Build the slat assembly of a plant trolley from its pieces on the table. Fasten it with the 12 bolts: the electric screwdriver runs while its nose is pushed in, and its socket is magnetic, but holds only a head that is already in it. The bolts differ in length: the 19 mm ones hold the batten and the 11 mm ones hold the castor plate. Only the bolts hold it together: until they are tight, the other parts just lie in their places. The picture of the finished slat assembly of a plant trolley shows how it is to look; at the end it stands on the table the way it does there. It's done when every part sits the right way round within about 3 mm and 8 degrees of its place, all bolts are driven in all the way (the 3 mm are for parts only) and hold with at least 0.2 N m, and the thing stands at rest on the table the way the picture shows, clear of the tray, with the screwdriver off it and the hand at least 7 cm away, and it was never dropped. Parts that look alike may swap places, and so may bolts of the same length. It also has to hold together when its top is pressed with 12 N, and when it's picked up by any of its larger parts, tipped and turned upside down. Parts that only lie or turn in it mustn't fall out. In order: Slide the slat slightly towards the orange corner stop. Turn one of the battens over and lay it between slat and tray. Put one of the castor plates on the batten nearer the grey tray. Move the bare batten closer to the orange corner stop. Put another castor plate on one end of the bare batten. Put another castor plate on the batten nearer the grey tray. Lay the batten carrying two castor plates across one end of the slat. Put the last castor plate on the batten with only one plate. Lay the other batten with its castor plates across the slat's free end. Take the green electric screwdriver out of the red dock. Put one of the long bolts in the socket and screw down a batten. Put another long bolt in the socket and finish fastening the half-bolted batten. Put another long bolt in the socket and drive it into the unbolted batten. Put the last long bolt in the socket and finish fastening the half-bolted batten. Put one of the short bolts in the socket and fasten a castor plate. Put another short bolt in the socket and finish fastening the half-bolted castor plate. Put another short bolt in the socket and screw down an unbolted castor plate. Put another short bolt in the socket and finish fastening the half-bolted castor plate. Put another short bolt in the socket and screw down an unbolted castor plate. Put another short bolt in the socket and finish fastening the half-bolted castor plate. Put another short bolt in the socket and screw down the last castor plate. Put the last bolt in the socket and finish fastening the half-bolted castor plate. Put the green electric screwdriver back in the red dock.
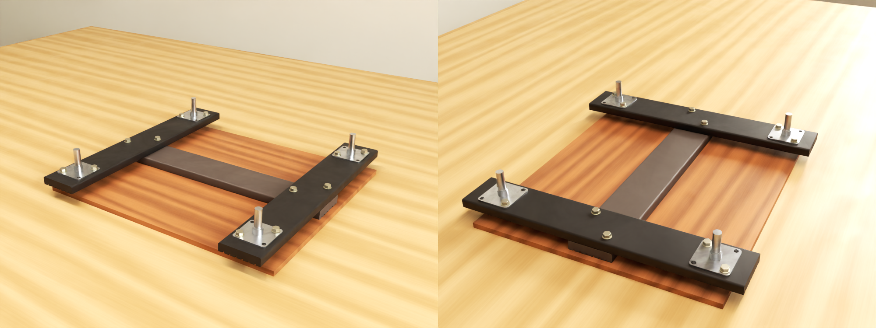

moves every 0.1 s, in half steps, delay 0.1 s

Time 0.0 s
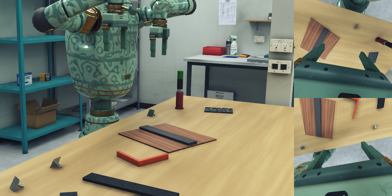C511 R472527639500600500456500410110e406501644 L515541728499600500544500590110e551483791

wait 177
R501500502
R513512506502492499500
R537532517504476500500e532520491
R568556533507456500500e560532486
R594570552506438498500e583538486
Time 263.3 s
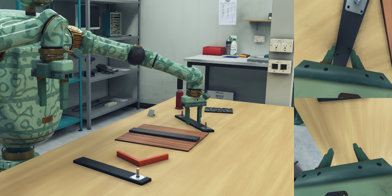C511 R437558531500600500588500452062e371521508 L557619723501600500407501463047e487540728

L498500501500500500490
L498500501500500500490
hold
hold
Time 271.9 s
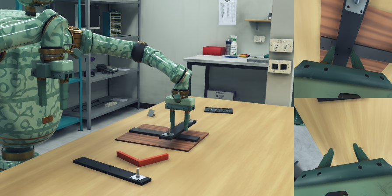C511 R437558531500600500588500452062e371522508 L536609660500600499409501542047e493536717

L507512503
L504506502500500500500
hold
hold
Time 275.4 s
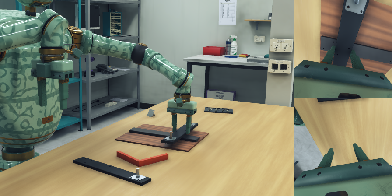C511 R437558531500600500588500452062e371522508 L538613660500600499409500542047e493538715

L528498485
L532498483
L534498483
L531498485
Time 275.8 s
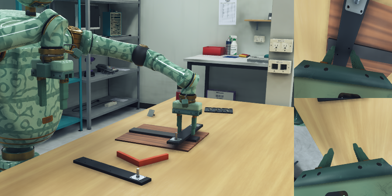C511 R437558531500600500588500452062e371522508 L542613658500600499409500542047e494539708

L524500490
L513500494
L506500498
hold
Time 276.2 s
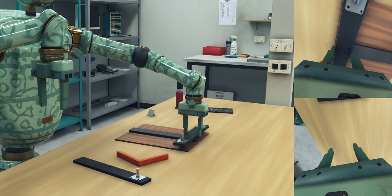C511 R437558531500600500588500452062e371522508 L548613655500600499409500542047e495540701

hold
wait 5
L497500499
L496502498
L496504498498498501500
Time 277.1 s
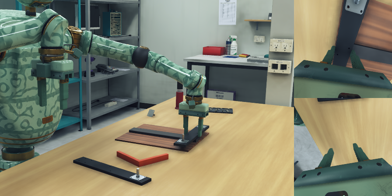C511 R437558531500600500588500452062e371522508 L549614655500600499409501542047e495540701

L497504499
L498502501
L499502503
L499502503
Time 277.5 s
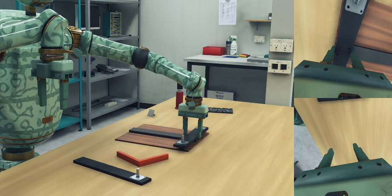C511 R437558531500600500588500452062e371522508 L548615655500600499409500541047e495541701

L500498500
L498498501
hold
hold
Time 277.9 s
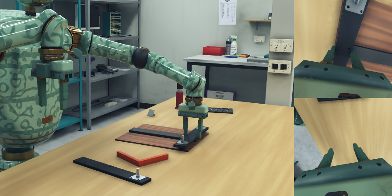C511 R437558531500600500588500452062e371522508 L548615655500600499409500541047e495541701

hold
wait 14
L501496502502502499500
hold
hold
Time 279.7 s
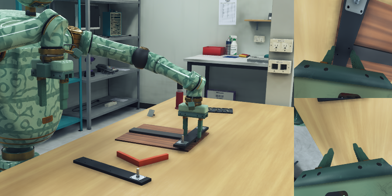C511 R437558531500600500588500452062e371522508 L548615655500600499409500542047e495541701

hold
L499498498
hold
hold
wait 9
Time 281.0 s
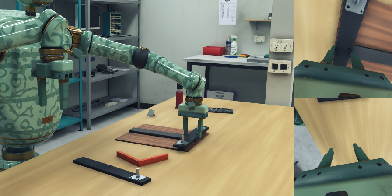C511 R437558531500600500588500452062e371522508 L548615655500600499409500542047e495541701

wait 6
L499496503
hold
hold
L500498500
L500500500
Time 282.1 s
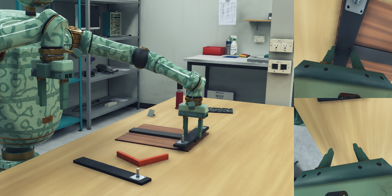C511 R437558531500600500588500452062e371522508 L549615655500600499409501542047e495540701

hold
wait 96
L497496499
hold
L498496501
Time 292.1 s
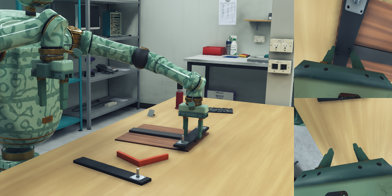C511 R437558531500600500588500452062e371522508 L548615655500600499409501542047e495541701

L498498501
hold
hold
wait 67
L498498501500500500525
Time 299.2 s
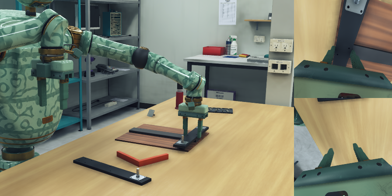C511 R437558531500600500588500452062e371522508 L548615655500600499409500542047e495541701

hold
hold
L500500500
hold
hold
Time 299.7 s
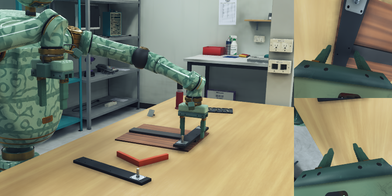C511 R437558531500600500588500452062e371522508 L548615655500600500409500542072e495541701

hold
L498492501
L498484501
L498470501
L499456503
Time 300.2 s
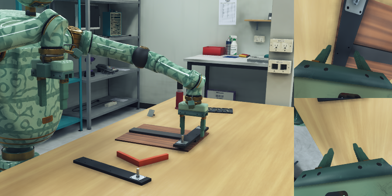C511 R437558531500600500588500452062e371522508 L548613655500600499409500542072e495540702

L494448513
L488448526500502500500
L479458546500506500500
L471472563498508501490
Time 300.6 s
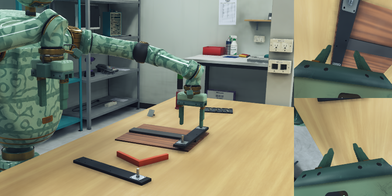C511 R437558531500600500588500452062e371522508 L547603659501600500410501543072e495535707

L465484579498508501500
L459494589501510502500
L456498596501510502500
L457500598501510502500
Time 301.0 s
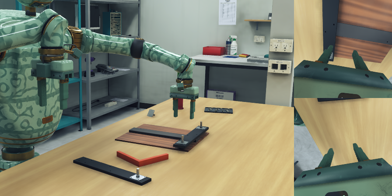C511 R437558531500600500588500452062e371522508 L540600675501600499413501549062e490532725

L461500600501510502500
L462502597501512502500
L460502598501512502500
L460500598498510501500
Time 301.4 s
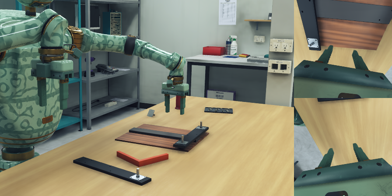C511 R437558531500600500588500452062e371522508 L532600695501600499417501556062e480530742

L459500599498510501500
L457500600501510502500
L455500597501510502500
L455498594501510502500
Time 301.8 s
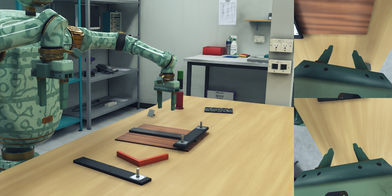C511 R437558531500600500588500452062e371522508 L523600716501600499421501562062e467527756

L457498593501510502500
L459498592500510500500
L460498594500510500500
L461498596500510500500e440484526
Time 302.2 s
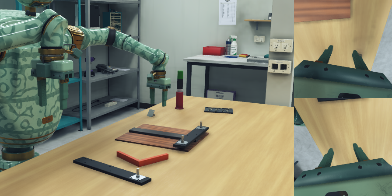C511 R437558531500600500588500452062e371522508 L515600735501600499426501568062e454521764

L464502586501510502500
L467508575501508502500
L474512556500506500500
L483510537500504500500
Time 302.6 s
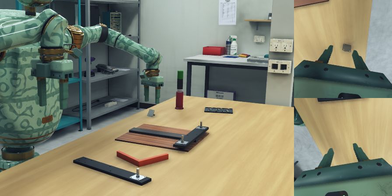C511 R437558531500600500588500452062e371521508 L508601752500600499431501572062e443518769

L491506520
hold
hold
hold
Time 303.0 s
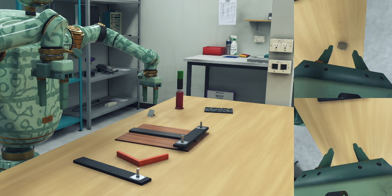C511 R437558531500600500588500452062e371521508 L506602756500600499432501573062e440518769

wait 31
L500504500
L500510500500502500500
L500520500
L501532502502502499500
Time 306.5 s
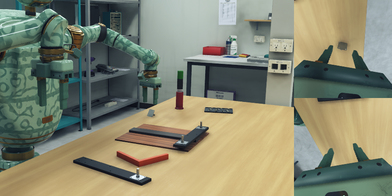C511 R437558531500600500588500452062e371521508 L506603756500600499432501573062e441518769

L501538502
L500542500500502500500
L502540499
L500534500
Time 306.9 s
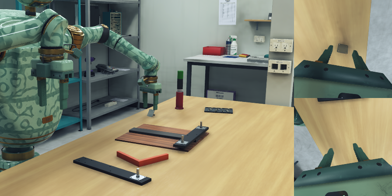C511 R437558531500600500588500452062e371521508 L506611756500600500433500574062e444519768

L500526500
L500516500
L500508500
hold
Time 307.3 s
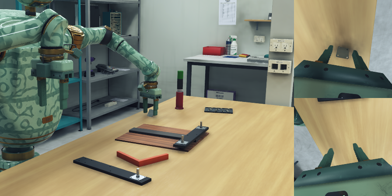C511 R437558531500600500588500452062e371521508 L507617756500600500433500575062e447521767

hold
L498500501500500500460
L500500500500500500460
L500500500500500500460
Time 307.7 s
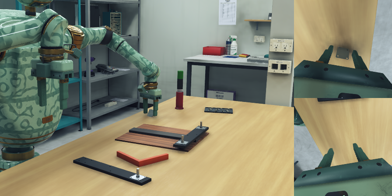C511 R437558531500600500588500452062e371521508 L507617756500600500433500575045e447521767

L500498500500500500463
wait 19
L500494500
L498486501
L497472499
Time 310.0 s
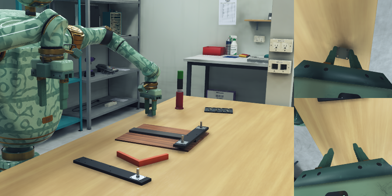C511 R437558531500600500588500452062e371521508 L507617756500600500433500575037e447521767

L498460497500502500500e478496507
L499450487498508501500
L498444475494512502500
L497444454490522504500
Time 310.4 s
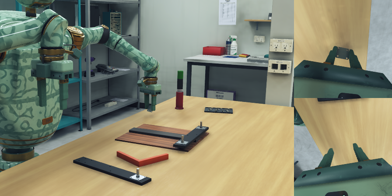C511 R437559531500600500588500452062e371522508 L506610755500600499435501576037e443520768

R498500501500500500488 L495454435486534504500
R504504507502508499500 L492468415483546503500
R509506514506520498500 L487476404479554504500
R516510525512536497500 L484482396478556502500
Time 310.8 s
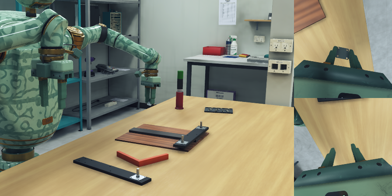C511 R437559531500600500587500450050e371522508 L505600742497600491454507588037e442518769

R525514536518554495500 L486486391474556500500
R533520548524570497500 L488486387473558498500
R538522557529580501500 L489486389472556496500
R539522558533582503500 L488486394472554494500
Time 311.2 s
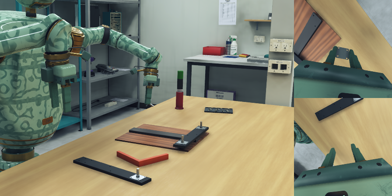C511 R442562539504599511564506423050e374523508 L502597720490597477493523597037e447520767

R539522558534584505500 L486484395470554490500
R539520558534582509500 L485482394469554489500
R541520562537582514500 L485482389468552487500
R540520560539580518500 L486482391470550486500
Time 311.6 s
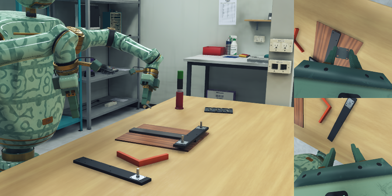C511 R451566551512595529510528405050e377526508 L500593698484591462532541586037e455523764

R541520562542580521500 L485482394469550484500e546508471
R540518560544578524500 L485482394467550481500
R539520558546574528500 L485484394466548479500e547508466
R536524558546572532500 L486486395465546477500
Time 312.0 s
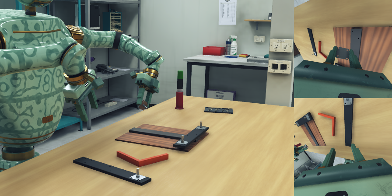C511 R459570563520586546454550427050e382528510 L497590675478584450564551557037e464525758

R539522558547570534500 L491482395463544476500
R539520558548566538500 L488482394463542476500
R539518558549562540500 L485482394464542473500e548518449
R539520558551560544500 L487482393463540471500
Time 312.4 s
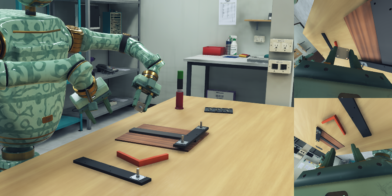C511 R467575575526574562416549477050e387534512 L494586653472574438585548520037e474529749

R539520558552558545500 L487482393462538470500
R538518557548550543500 L486480395461536468500
R535516556541540538500 L488480399461534468500
R531514554529528527500 L491482407462530470500e529534441
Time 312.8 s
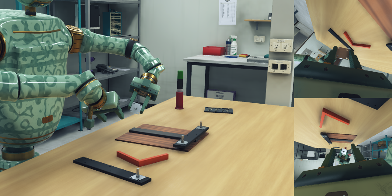C511 R475580587532559574405518526050e393540515 L491583631468562429594529483037e483535737

R526512550518516517500 L494486416467524474500
R522510546510508508500 L496488437475516478500
R519506538 L498492459484510486500
R511506529 L498496482491504494500
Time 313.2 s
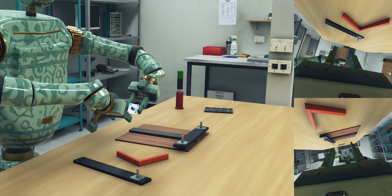C511 R481583597534553578409499541050e400544519 L489579613464551422592505461037e488541726

R507504519
L500500500499500498500
hold
hold
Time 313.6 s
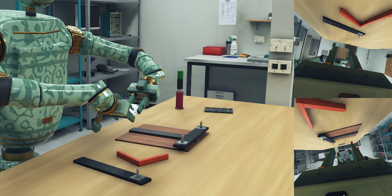C511 R483584601535552578409499541050e403545521 L489579611464549421591500459037e489543724

hold
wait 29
R498500501500500500476
R500496504
R503492508
